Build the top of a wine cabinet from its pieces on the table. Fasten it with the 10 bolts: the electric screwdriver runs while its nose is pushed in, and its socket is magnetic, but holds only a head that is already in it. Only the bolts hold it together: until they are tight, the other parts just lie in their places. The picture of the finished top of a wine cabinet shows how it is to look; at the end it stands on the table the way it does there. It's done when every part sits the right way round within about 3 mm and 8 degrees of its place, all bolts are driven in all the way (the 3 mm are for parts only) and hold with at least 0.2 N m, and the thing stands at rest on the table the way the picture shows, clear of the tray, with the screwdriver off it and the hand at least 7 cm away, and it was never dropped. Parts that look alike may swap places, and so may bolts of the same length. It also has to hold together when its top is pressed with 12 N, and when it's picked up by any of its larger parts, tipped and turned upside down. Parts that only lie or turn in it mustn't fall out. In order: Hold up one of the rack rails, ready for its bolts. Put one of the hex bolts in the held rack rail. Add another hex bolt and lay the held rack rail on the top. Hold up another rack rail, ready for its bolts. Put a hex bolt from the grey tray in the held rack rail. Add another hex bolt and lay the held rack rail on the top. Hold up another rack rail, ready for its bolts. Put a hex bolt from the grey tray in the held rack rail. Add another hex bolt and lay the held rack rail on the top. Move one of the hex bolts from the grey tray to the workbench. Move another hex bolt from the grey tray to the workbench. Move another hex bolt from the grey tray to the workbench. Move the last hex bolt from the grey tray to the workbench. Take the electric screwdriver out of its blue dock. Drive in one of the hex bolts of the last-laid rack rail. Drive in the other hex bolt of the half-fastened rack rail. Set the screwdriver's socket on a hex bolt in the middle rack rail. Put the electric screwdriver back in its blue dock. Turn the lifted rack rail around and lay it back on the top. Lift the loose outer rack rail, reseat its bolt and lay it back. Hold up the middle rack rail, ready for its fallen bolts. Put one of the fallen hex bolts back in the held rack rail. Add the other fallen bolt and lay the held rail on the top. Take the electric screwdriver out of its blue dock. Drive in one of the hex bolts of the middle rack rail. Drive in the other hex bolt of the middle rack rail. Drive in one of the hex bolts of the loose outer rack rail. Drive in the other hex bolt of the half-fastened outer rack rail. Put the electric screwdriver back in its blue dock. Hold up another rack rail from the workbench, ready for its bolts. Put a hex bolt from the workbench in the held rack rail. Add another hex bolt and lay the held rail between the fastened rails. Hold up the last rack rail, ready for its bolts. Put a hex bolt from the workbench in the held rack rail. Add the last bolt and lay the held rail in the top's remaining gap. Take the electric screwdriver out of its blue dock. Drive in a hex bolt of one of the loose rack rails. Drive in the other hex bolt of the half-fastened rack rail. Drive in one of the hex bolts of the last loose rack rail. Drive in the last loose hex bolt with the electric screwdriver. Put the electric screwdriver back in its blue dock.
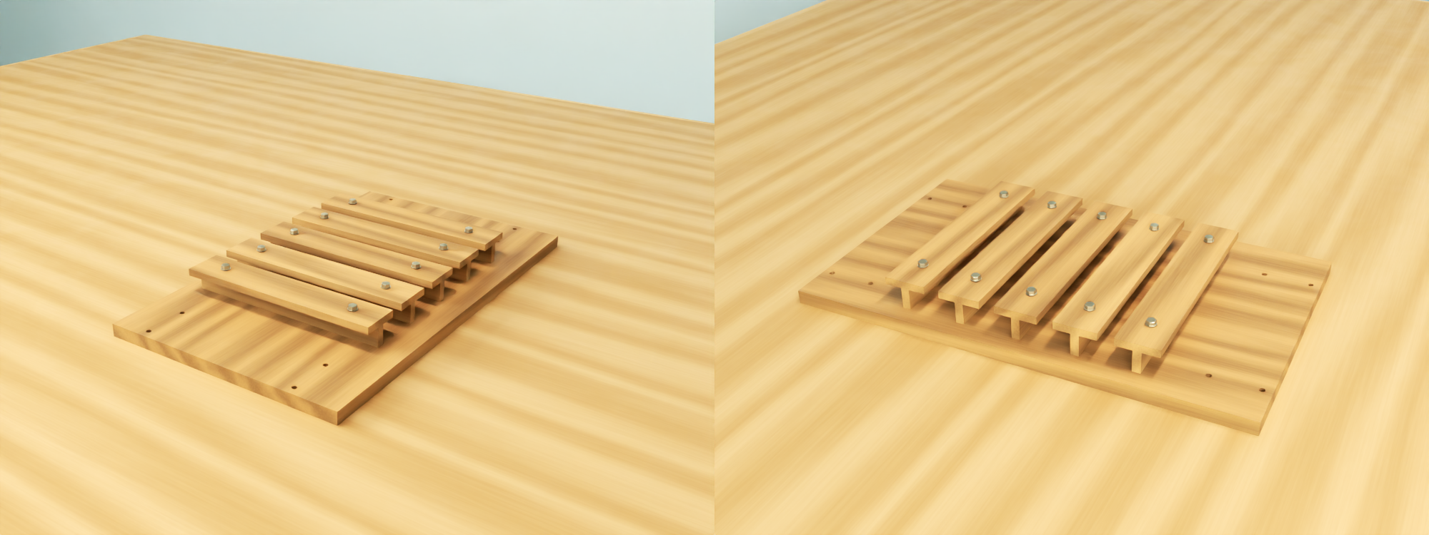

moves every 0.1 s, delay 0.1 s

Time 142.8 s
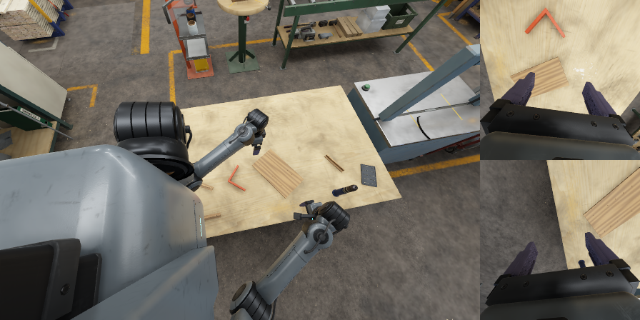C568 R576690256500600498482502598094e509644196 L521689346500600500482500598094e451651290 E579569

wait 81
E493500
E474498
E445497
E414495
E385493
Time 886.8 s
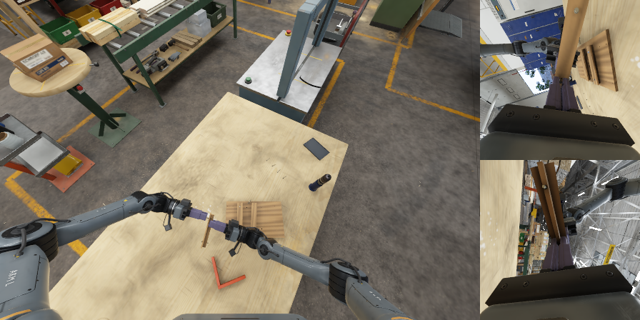C564 R462690268407480530505411454005e579646221 L461685273595520476493589546006e373603246 E500564

hold
hold
hold
hold
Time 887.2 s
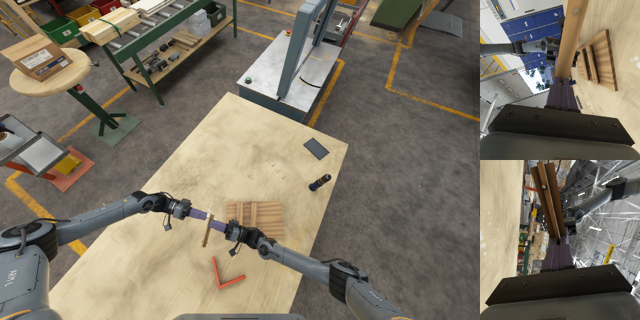C564 R462690268407480530504411455005e579646221 L461685273595520476493589546005e373603246 E500564

hold
hold
hold
hold
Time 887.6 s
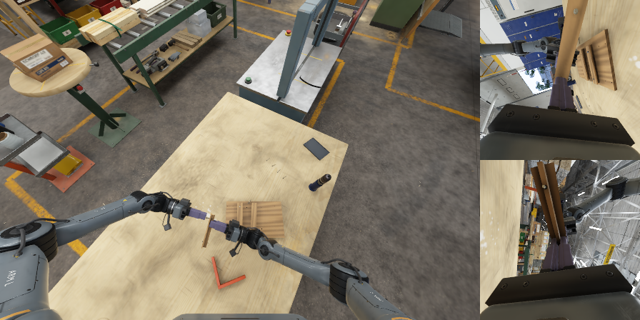C564 R463690268407480530504411455005e579646221 L460685274595520476493589546000e372603246 E500564

hold
hold
hold
hold
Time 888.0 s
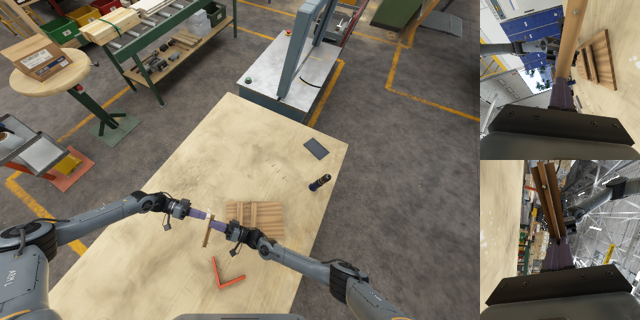C564 R463690268407480530504411455005e579646221 L460685274595520476493589546000e372603246 E500564

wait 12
L500500500500500500514
hold
hold
hold
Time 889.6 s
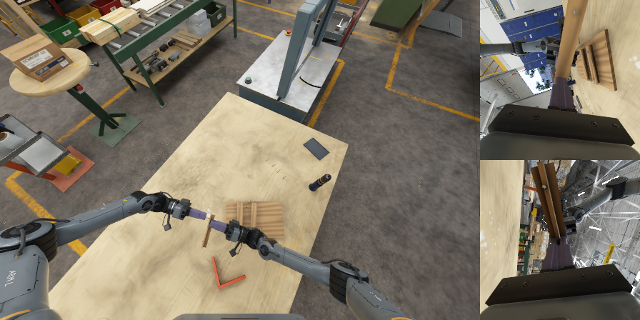C564 R463690268407480530504411455005e579646221 L460685274595520476493589546000e372603246 E500564

hold
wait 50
L500500500500500500526
hold
L501500500
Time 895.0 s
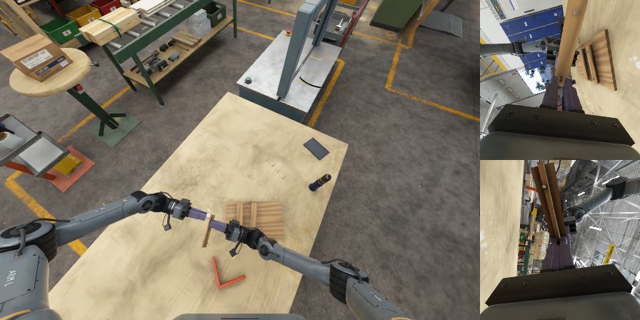C564 R463690268407480530504411455005e579646221 L460685274595520476493589546014e372603246 E500564

L501501499
L502501499500499499500
L502501499
L502501499
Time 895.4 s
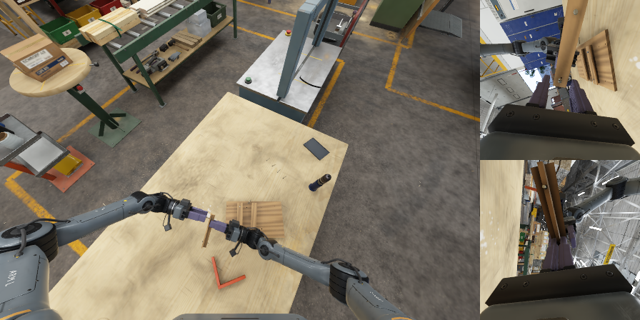C564 R463690268407480530504411455005e579646221 L461686273595519477493589546040e372604245 E500564

L502501499
L502502499
L502502499
L502501499500499500500
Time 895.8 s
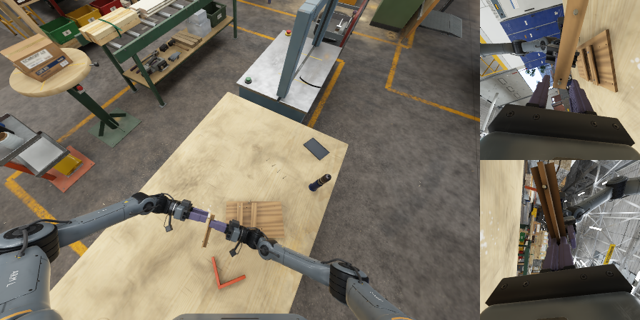C564 R463690268407480530504411455005e579646221 L462686273595519477493589546040e373605245 E500564

L501501499
L501501498
hold
hold
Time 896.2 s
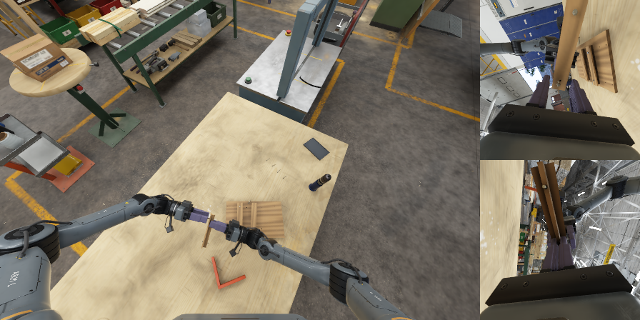C564 R463690268407480530504411455005e579646221 L463687272596519478493589546040e373605245 E500564

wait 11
L501501500
L502501500
L503501500
L505501499
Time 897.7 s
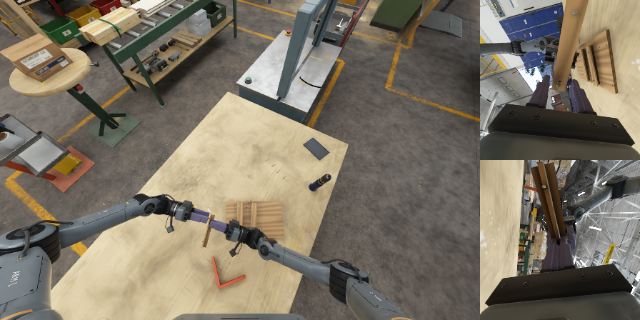C564 R463690268407480530504411455005e579646221 L463687272596519478493589546040e373605245 E500564

L505501499
L505500500
L503500500
hold
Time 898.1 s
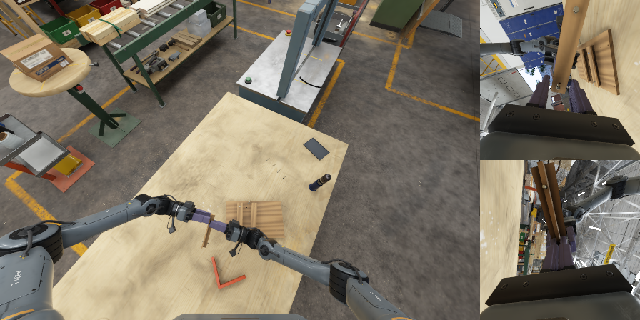C564 R463690268407480530504411455005e579646221 L465687272596519478493589546040e374606245 E500564

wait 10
L500500500500500500460
hold
hold
hold
hold
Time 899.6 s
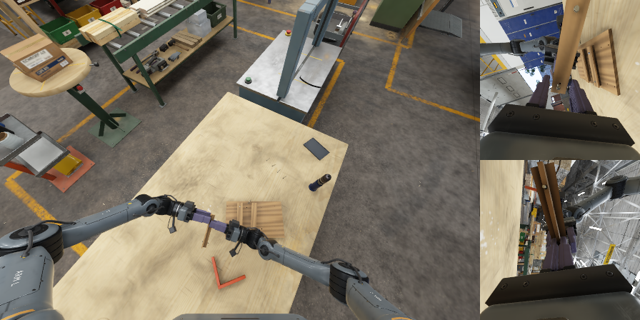C564 R463690268407480530504411455005e579646221 L465687272596519478493589546030e374606245 E500564

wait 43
R500500500500500500514
R500500500500500500506
hold
hold
hold
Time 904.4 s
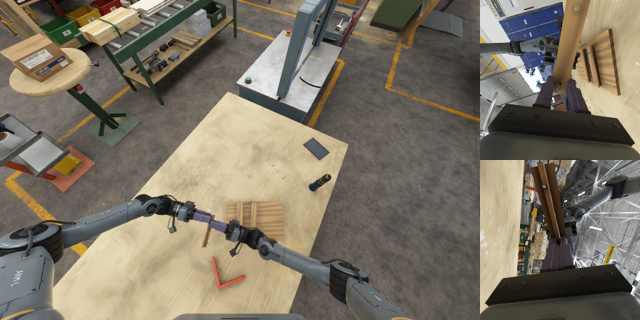C564 R463690268407480530504411455016e579646221 L465687272596519478493589546028e374606245 E500564

hold
hold
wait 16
R502500500
R504501499
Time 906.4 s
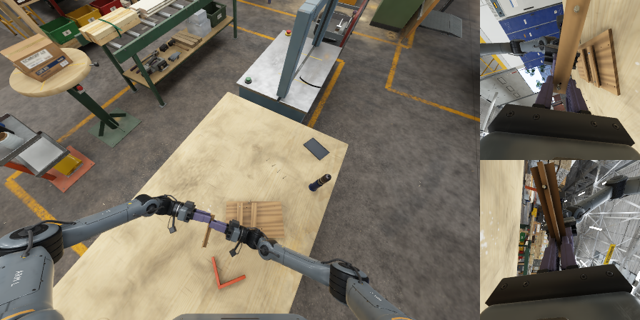C564 R463690268407480530504411455011e580646221 L465687272596519478493589546028e374606245 E500564

R507501498
R509501498
R508501499
R506500500500499500500
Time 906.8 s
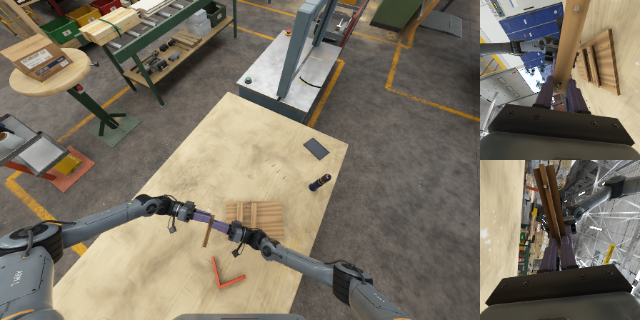C564 R467691267407480530504411455011e582645220 L466687272596519478493589546028e374606245 E500564

R504498503501497499500
R503497506501496499500
R503496508500496499500
R501496507500496498500
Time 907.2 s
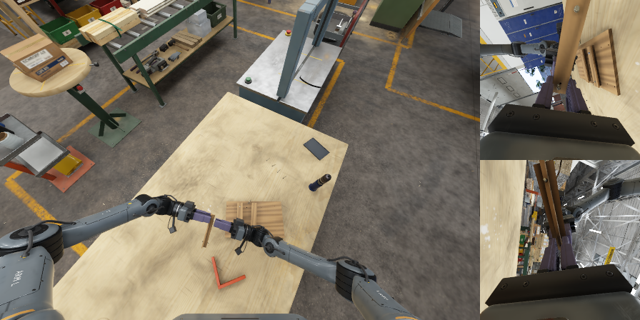C564 R468690269405482525505411454011e585644224 L465687272596519478493589546028e374606245 E500564

R501497506501497498500
R502498505501498499500
hold
hold
